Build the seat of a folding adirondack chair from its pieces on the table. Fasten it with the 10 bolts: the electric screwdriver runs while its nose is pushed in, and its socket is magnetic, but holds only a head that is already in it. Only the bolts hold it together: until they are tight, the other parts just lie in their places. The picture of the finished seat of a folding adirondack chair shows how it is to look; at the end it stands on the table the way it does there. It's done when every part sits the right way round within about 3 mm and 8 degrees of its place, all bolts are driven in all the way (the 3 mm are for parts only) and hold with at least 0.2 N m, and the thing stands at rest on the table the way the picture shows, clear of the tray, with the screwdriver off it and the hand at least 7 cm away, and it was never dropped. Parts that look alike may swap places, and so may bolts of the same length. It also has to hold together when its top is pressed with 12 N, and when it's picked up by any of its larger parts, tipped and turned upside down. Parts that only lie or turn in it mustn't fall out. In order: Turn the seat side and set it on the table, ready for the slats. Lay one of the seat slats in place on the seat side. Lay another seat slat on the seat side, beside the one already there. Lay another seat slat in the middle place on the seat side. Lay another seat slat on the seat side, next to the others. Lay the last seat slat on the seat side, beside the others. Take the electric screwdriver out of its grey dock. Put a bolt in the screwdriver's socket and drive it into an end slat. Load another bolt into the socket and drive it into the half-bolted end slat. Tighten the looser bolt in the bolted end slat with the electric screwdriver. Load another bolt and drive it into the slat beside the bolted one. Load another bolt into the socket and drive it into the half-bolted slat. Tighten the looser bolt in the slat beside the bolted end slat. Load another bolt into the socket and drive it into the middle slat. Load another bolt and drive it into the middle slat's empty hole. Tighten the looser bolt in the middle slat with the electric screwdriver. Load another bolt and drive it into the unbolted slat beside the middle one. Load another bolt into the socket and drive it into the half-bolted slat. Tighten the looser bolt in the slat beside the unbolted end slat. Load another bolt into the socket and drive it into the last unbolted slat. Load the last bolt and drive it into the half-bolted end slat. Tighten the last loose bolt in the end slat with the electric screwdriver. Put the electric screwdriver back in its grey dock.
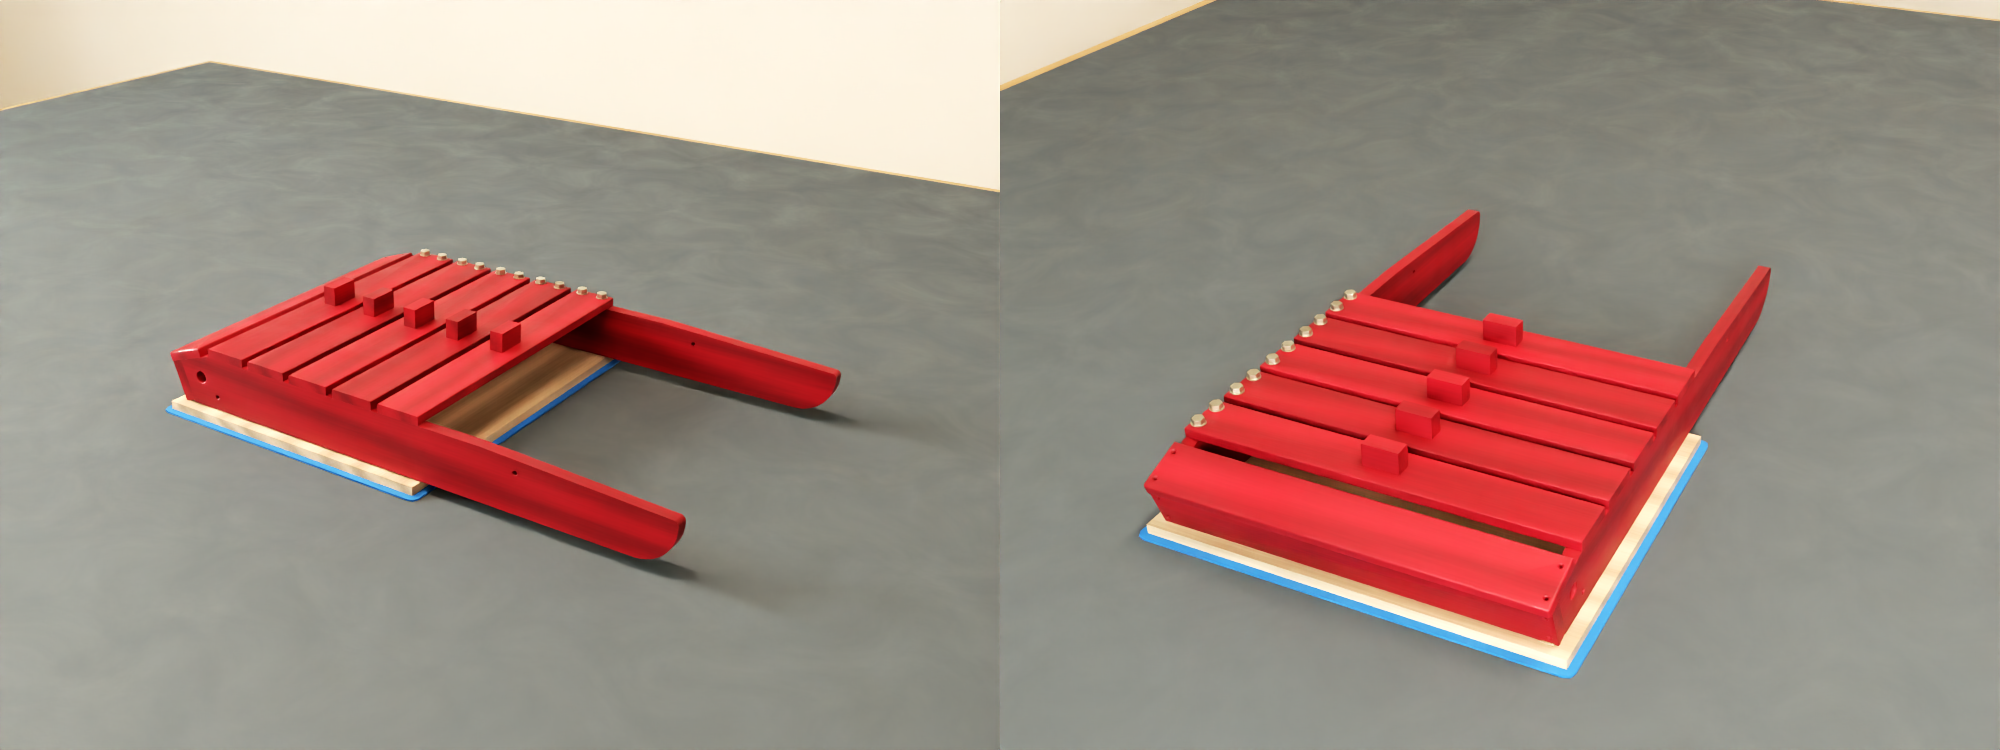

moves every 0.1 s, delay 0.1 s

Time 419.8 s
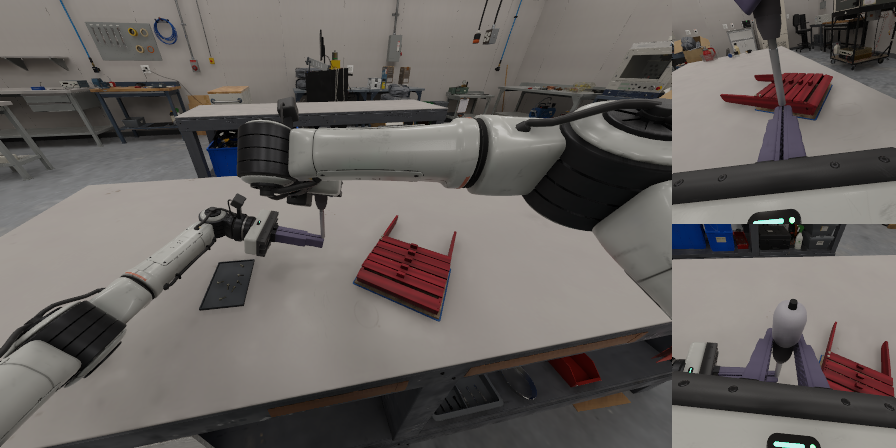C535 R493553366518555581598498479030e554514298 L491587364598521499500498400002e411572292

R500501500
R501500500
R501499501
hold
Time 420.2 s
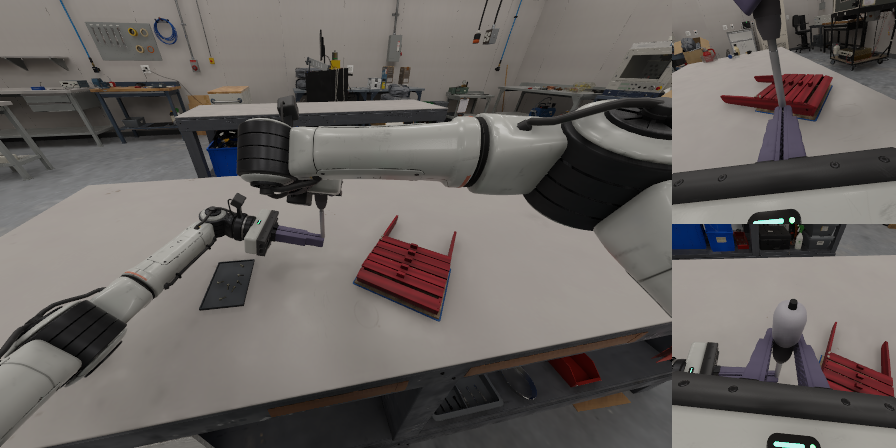C535 R493552366518555581598499479030e554514298 L491586364598520499499499400001e411572292

hold
hold
hold
hold
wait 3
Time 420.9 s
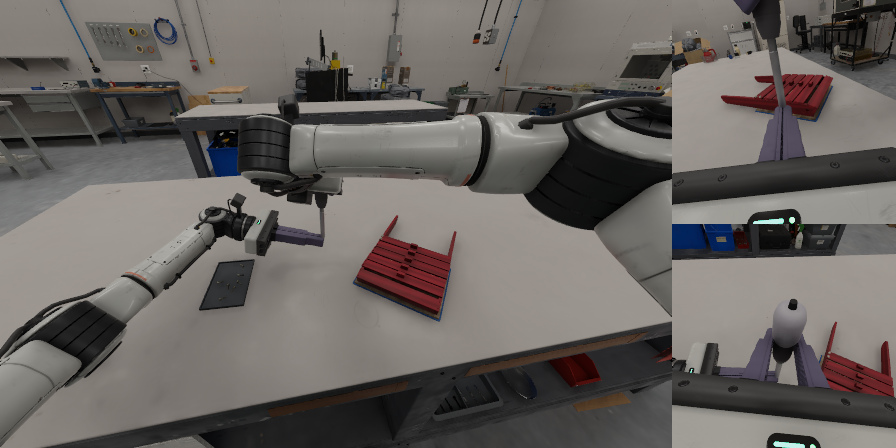C535 R493552366518556581598499479030e554514298 L491586364598520499500499400000e411572292

hold
hold
hold
hold
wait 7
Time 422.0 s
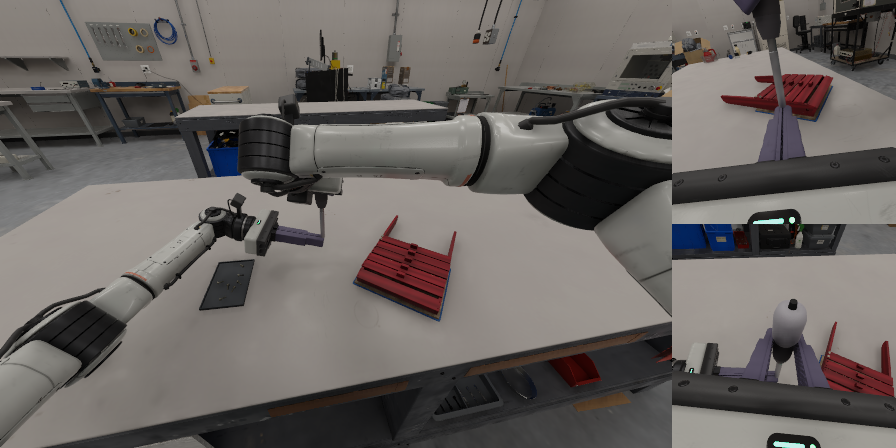C535 R493552366518556581598499479030e554514298 L491586364598520499500499400000e411572292

hold
hold
hold
hold
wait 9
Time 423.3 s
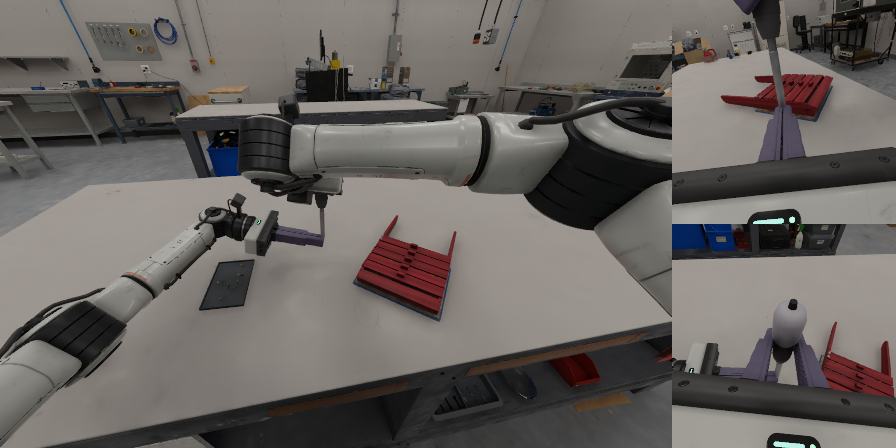C535 R493552366518556581598499479030e554514298 L491586364598520499500499400000e411572292

hold
hold
hold
hold
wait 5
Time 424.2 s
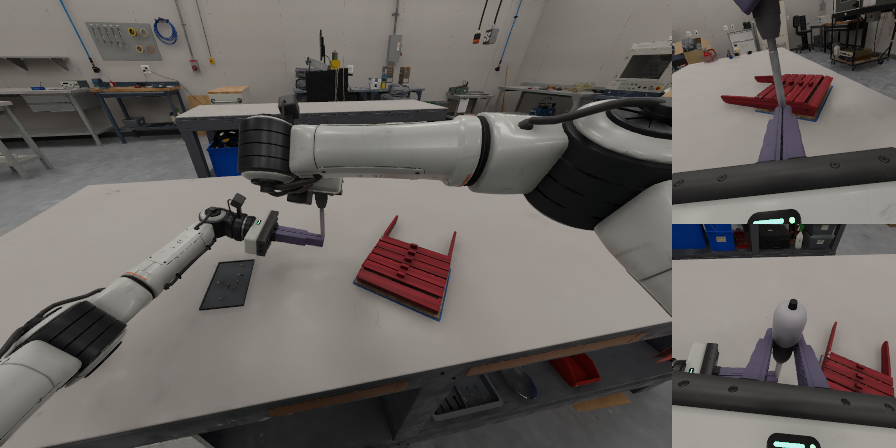C535 R493552366518556581598499479030e554514298 L491586364598520499500499400000e411572292

hold
L500499500500500499517
hold
hold
hold
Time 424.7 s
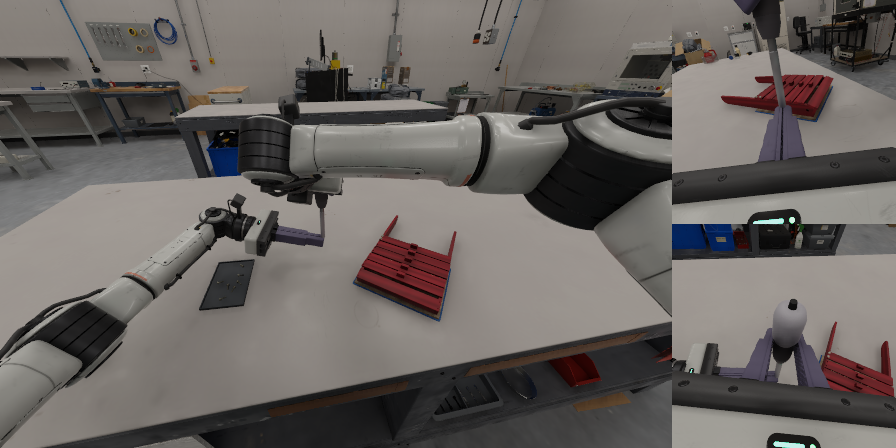C535 R493552366518556581598499479030e554514298 L491586364598520499500499400000e412572292

hold
hold
L497501499500500501500
R500496500 L492499499
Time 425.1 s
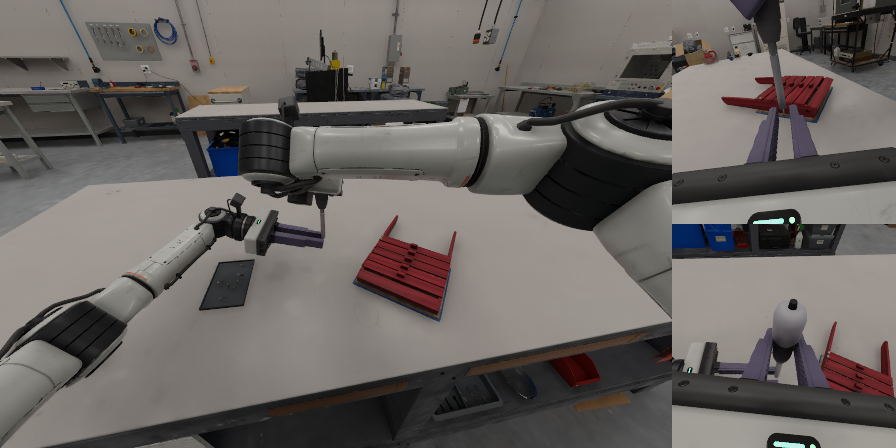C535 R493553367518556581598498479030e554514298 L491586364598519499500499400018e412572292

R500493500 L484498500501501504500
R502490500 L473497500502501510500
R507488501 L464499499503501517500
R516489503 L460503497504502524500
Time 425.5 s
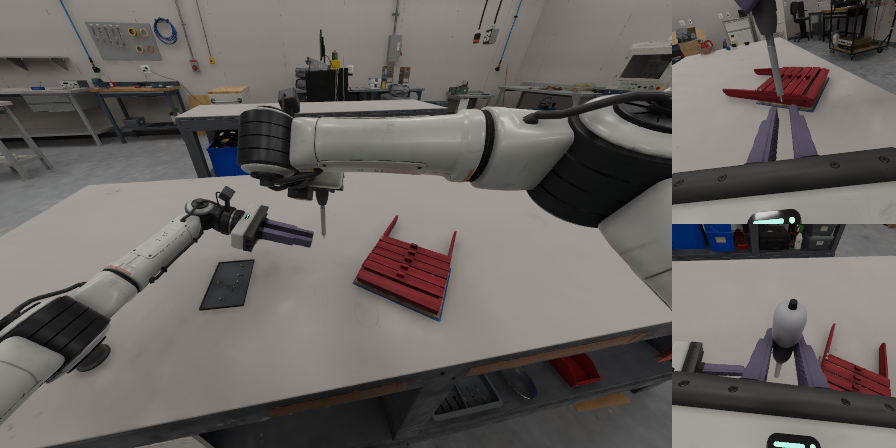C535 R494550367518555581598498479030e555513298 L482585364595530499499501400018e407569291

R526492506 L459506497504502530500
R535497508 L460508496505503533500
R540502508 L460508496505503534503
R542507509 L460509496504504534500
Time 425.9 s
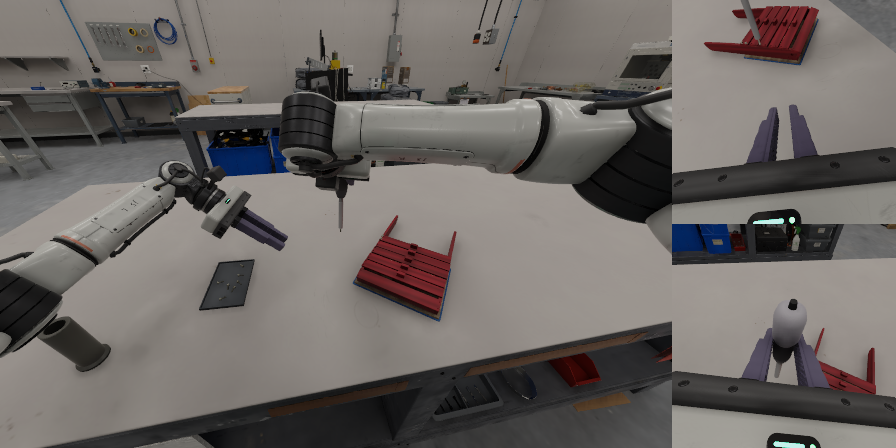C535 R507547370518555581598499479030e565512297 L465588362572569500494506400018e399556291

R541509509 L460510496503504534500
R538512509e532505494 L460513497503504534494
R533516507 L462516497503504532500
R525518505 L469519497502504528500
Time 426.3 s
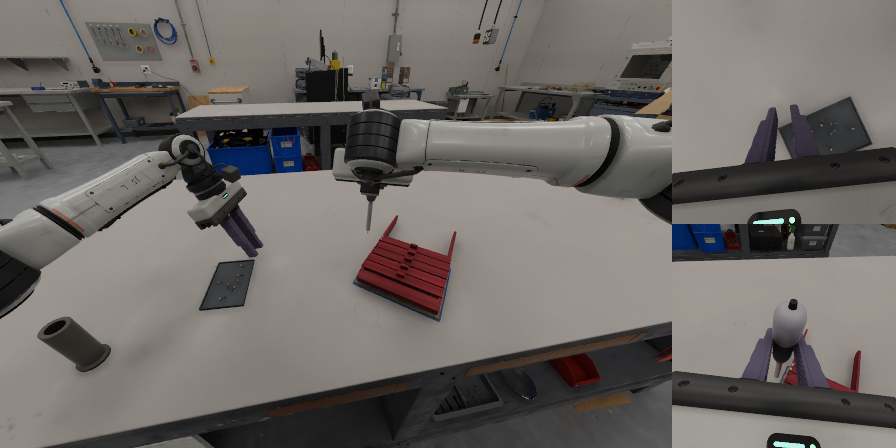C535 R524553374518555581598499479030e581514296 L447594361528596501485506401021e397545293

R516518503 L477520497501503522505
R508514502500501499500 L487518498500502513500
R502510500 L495515499500501506500
R500506500 L499510500
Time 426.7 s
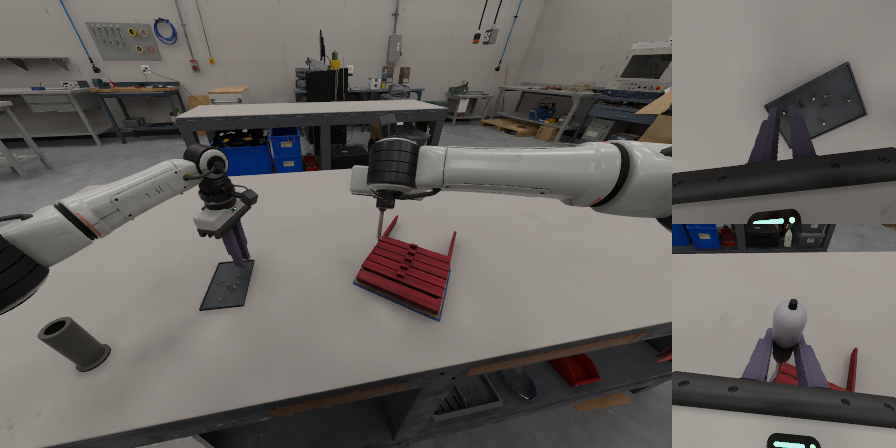C535 R530560375519555581598498479030e587518295 L439602360501600502480502402016e400544295

R500503500 L500504500500500501500
hold
hold
hold
hold
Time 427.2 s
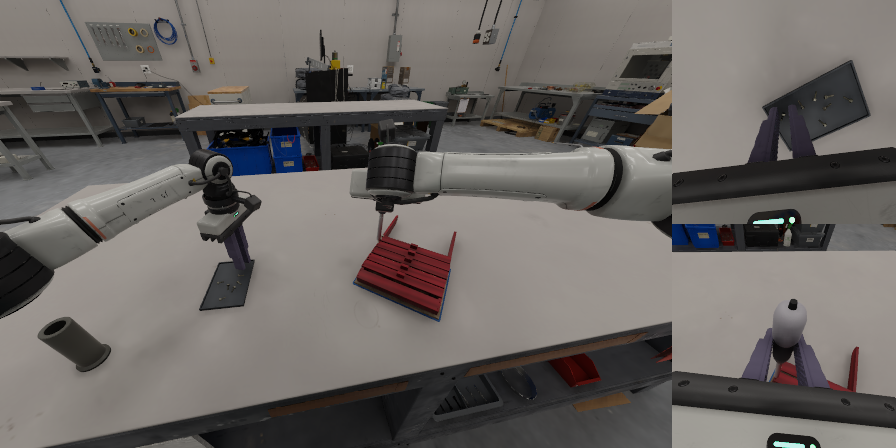C535 R530561375519555581598498479030e587519295 L439604360499600502480502402016e400544295

L500500500
hold
hold
hold
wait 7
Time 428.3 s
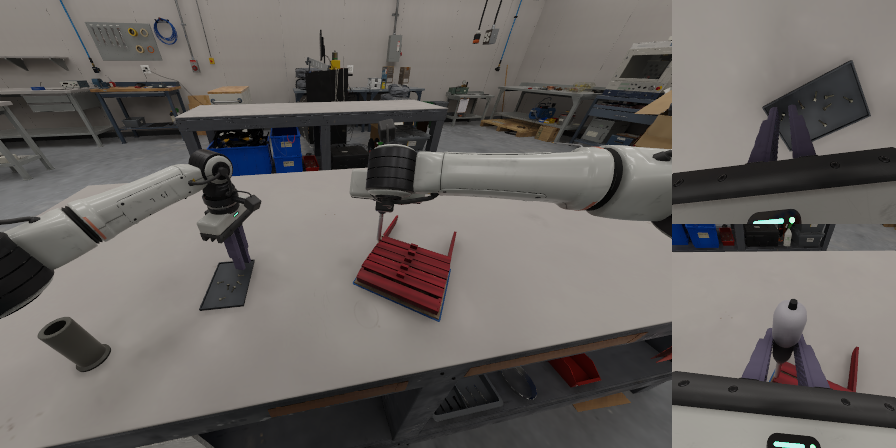C535 R530561375519555581598498479030e587519295 L439604360500600502480502402016e400544295

hold
hold
hold
hold
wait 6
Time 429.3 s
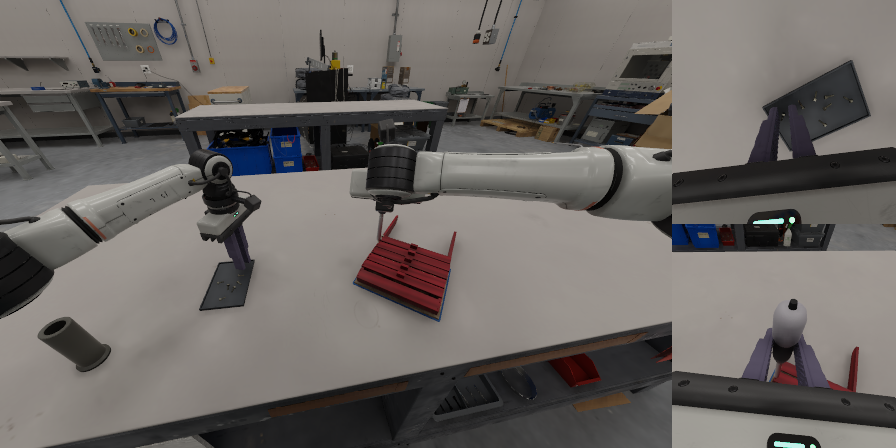C535 R530561375519555581598498479030e587519295 L439604360500600502480502402016e400544295

hold
hold
hold
hold
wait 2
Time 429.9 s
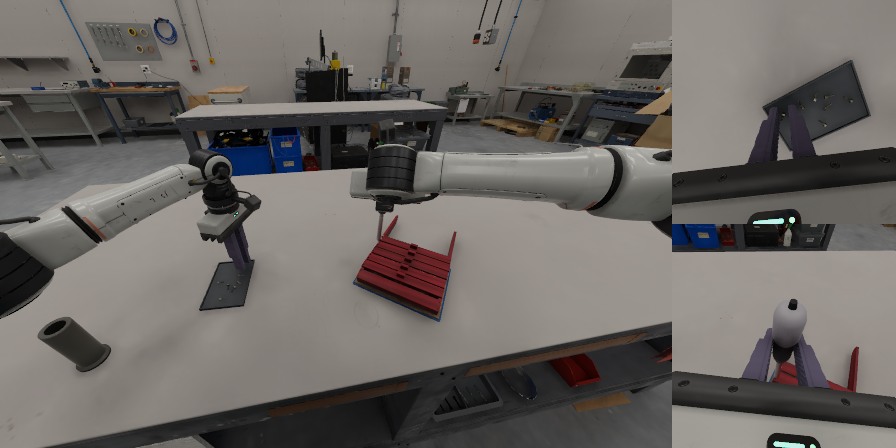C535 R530561375519555581598498479030e587519295 L439604360500600502480502402016e400544295

hold
hold
hold
hold
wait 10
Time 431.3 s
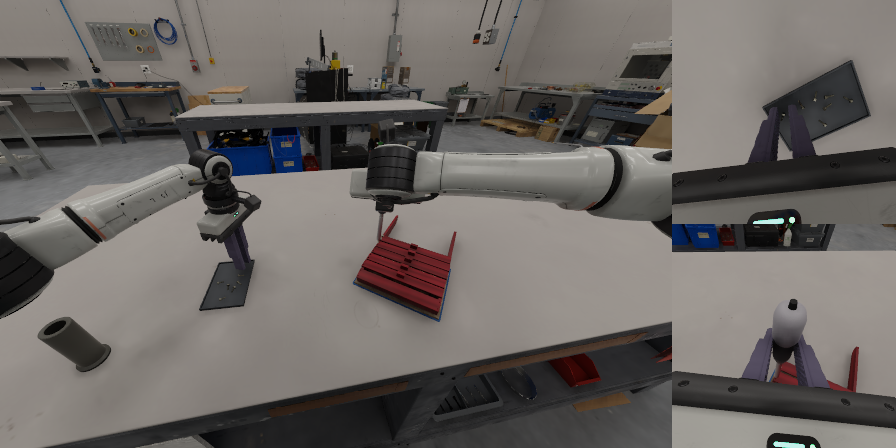C535 R530561375519555581598498479030e587519295 L439604360500600502480502402016e400544295

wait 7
R500500499 L500500500500500500497
R500501499 L500503500500500500507
R500503498 L501505501
R500504498 L500506501
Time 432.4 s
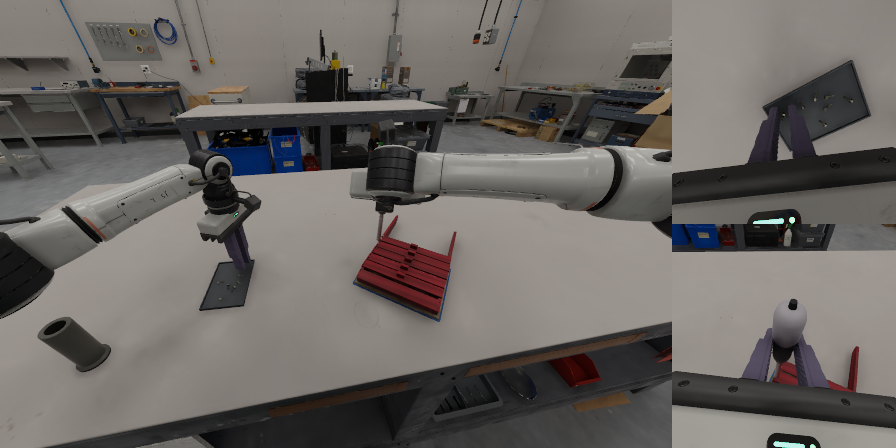C535 R530562375519555581598498479030e587519295 L439605360500600502480502402016e400545295

R500504499 L500505500
R500502501 L500505500
R500502501 L500504500500500500496
R499502501
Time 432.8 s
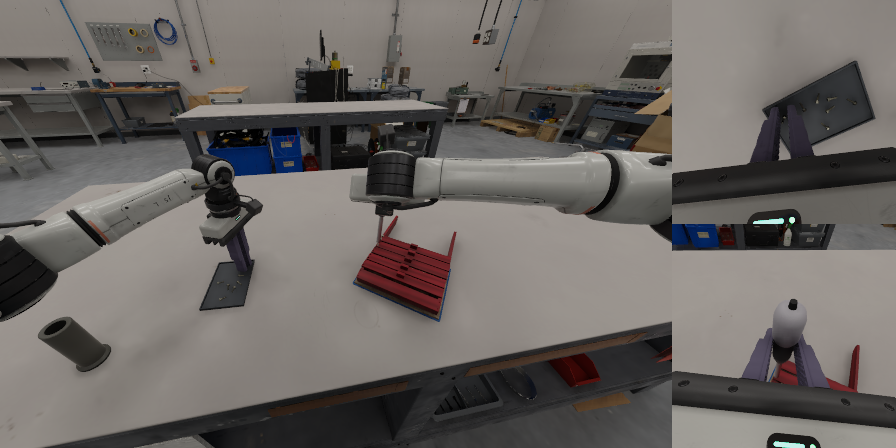C535 R530563375519555581598498479030e587520295 L439607360500600502480502402013e401546295

R498502500 L500501500500500500494
R498502499
R499502498500499501500
R500502498
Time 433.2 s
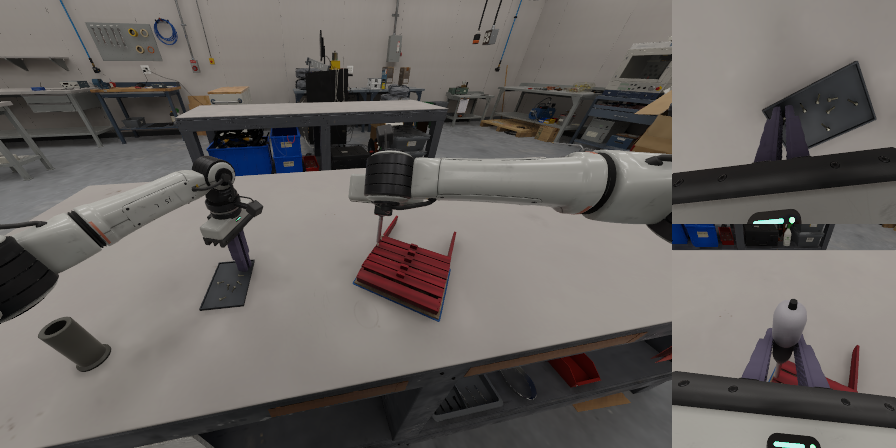C535 R530563375519555581598497478030e586520295 L439608360500600502480502402007e401546295

R502503499
R502503500
R502503501
R500502502
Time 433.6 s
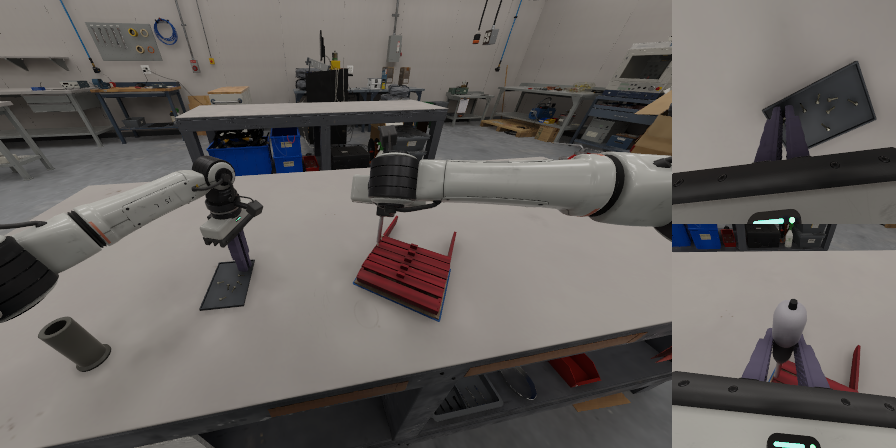C535 R530563374518555582598499479030e588521295 L439608360500600502480502402006e401546295

R499502502
R498502501
R497502500
R498502499 L500499500
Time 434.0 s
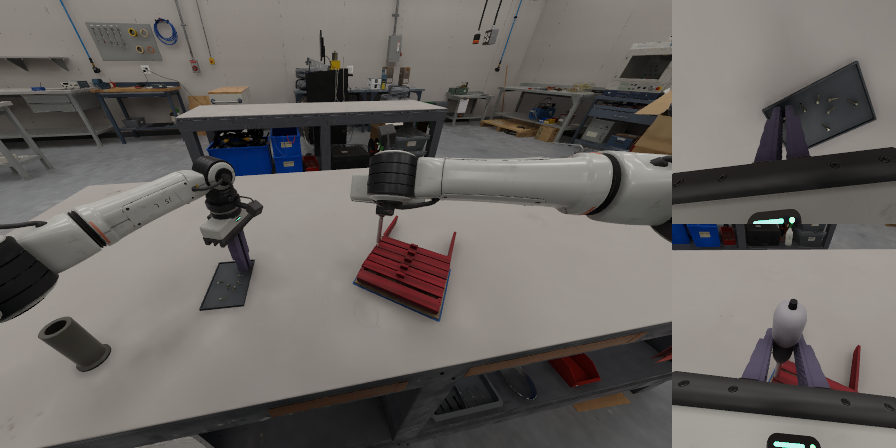C535 R530563375518555581598498479030e587520295 L439608360500600502480502402006e401546295

R499502497 L499496500
R501502498 L492492497
R503503499 L485492493
R503503500 L485498493
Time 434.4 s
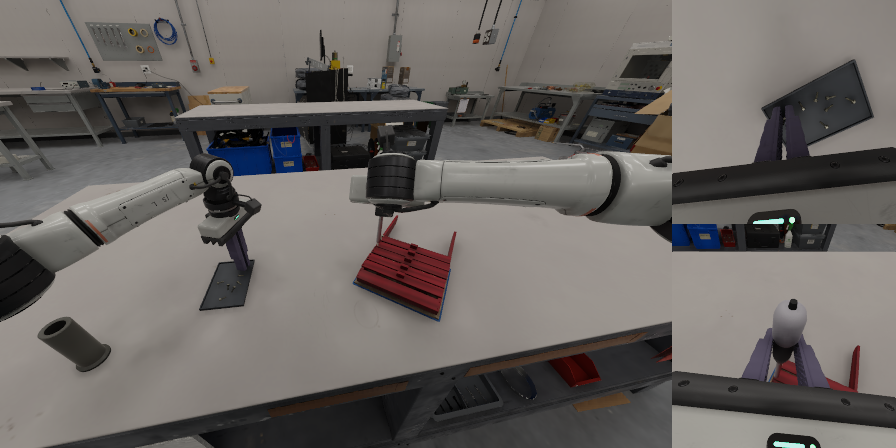C535 R530563374518554582598498479030e587520295 L437606359499600502480502402006e399545294

R502503501 L490505495
R500503501 L495507497
R498503501 L498505499500500500506
hold
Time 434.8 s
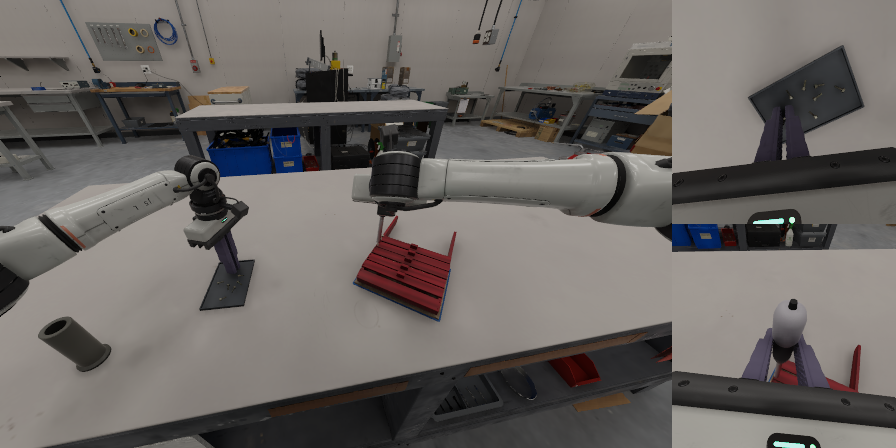C535 R530563375518555581598499479030e588521295 L433607357500600502480502402006e395546292

hold
hold
hold
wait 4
L498495501
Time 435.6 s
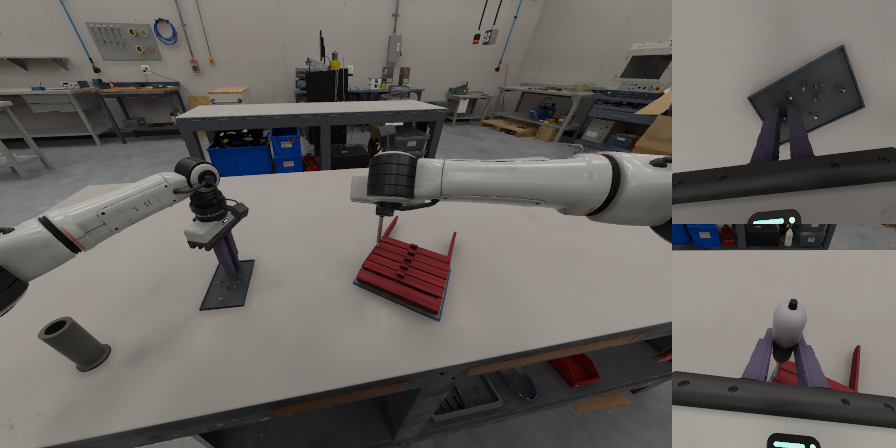C535 R530563375518555581598498479030e587521295 L433607357500600502480502402012e395546291

L496490502500500500503
L490492502500500501500
L486497503
L489500503500500501500
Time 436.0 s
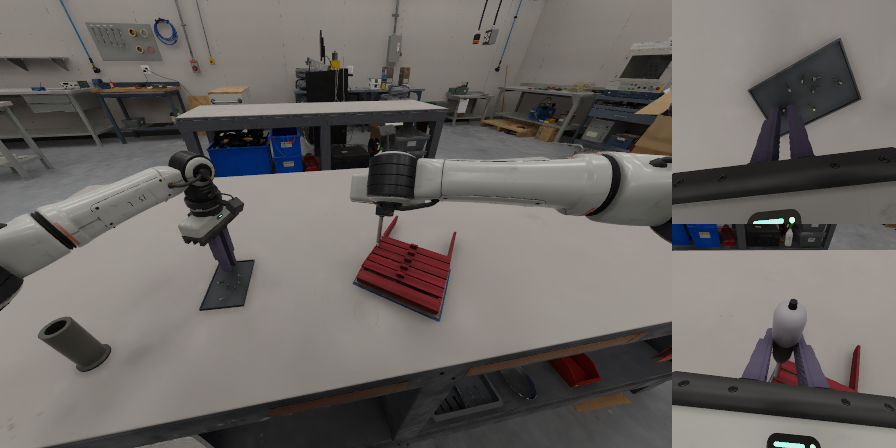C535 R530563375518555581598498479030e587521295 L430604358499600502480502402012e395545291

L496500502500500501495
hold
hold
L500500500500500500505
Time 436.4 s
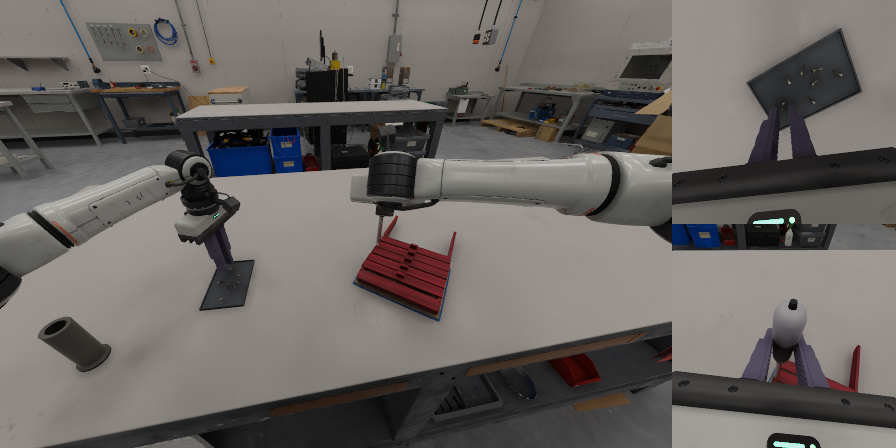C535 R530563375518555581598498479030e587521295 L428604358498600502480502402015e394544291

hold
hold
hold
L500501500
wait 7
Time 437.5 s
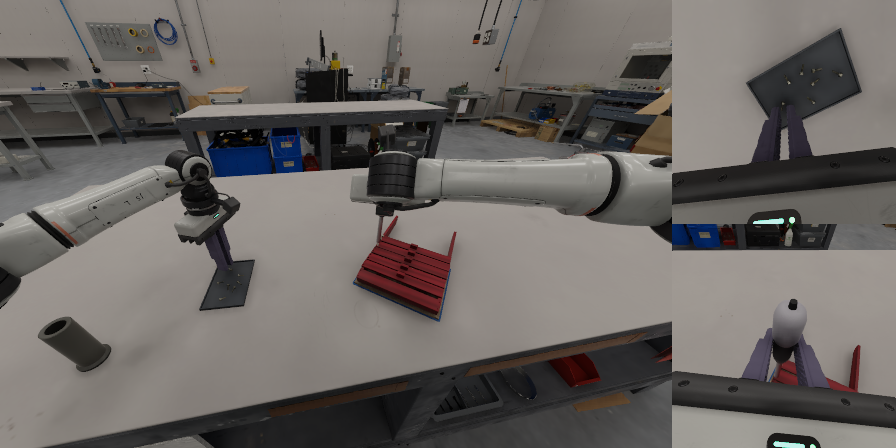C535 R530563375518555581598498479030e587521295 L428604358498600502480502402010e394544291

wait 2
R500501500
R500499500
R500498500
R500496500
R500495500
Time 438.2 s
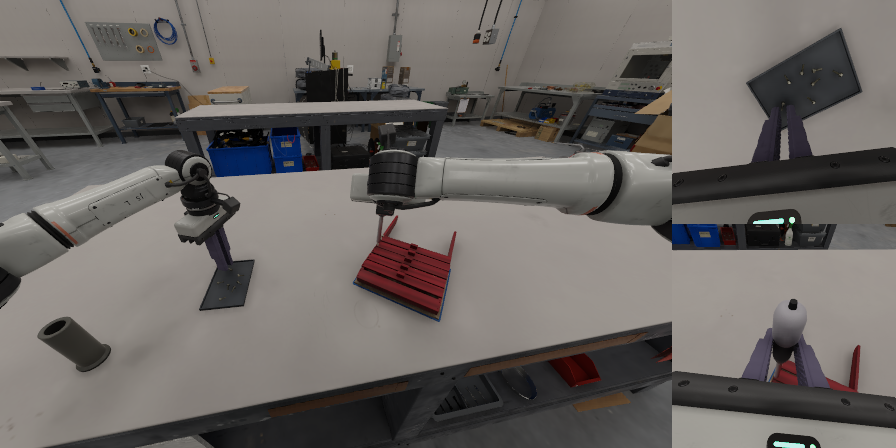C535 R530563374518556581598498479030e587520295 L428604358498600502480502402010e394544291

hold
hold
hold
hold
hold
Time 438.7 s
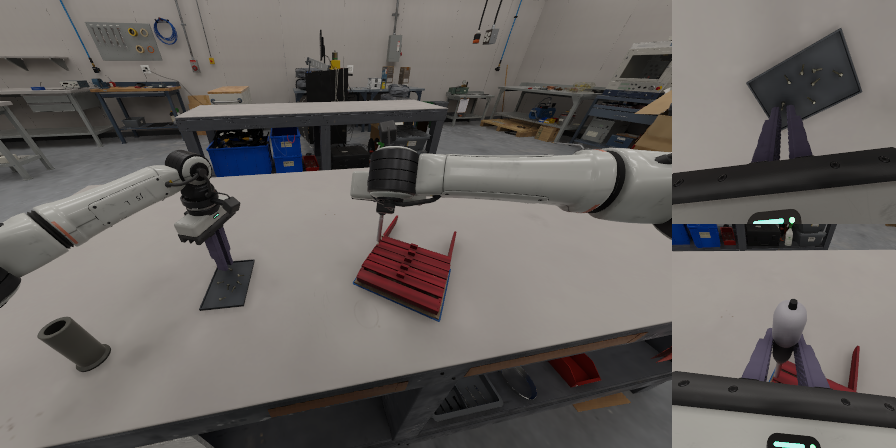C535 R530562375518555581598498479030e588520295 L428604358498600502480502402010e394544291

hold
hold
hold
hold
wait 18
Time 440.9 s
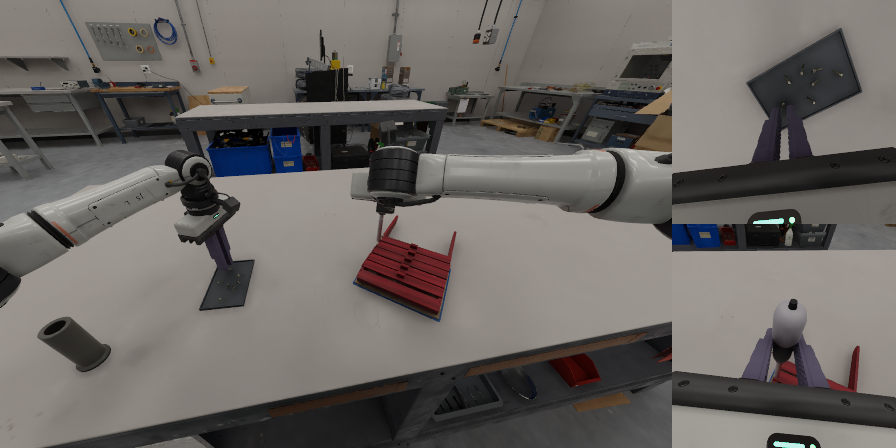C535 R530562375518555581598498479030e587520295 L428604358498600502480502402010e394544291

hold
hold
hold
hold
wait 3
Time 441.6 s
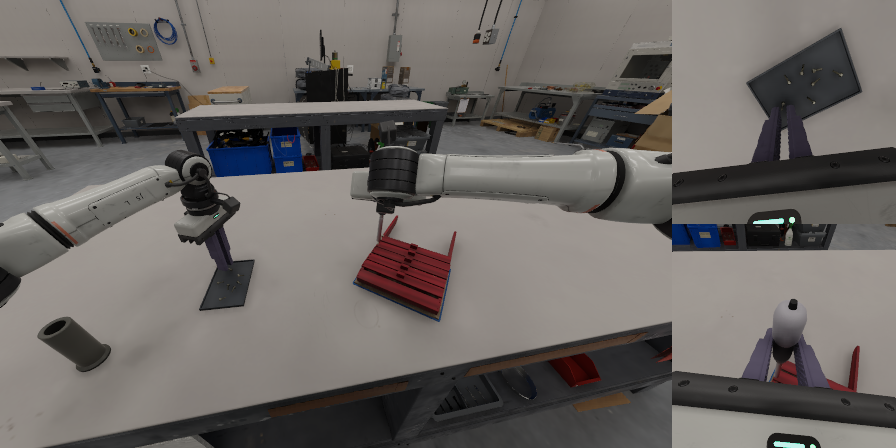C535 R530562375518555581598498479030e587520295 L428604358498600502480502402010e394544291

hold
hold
hold
hold
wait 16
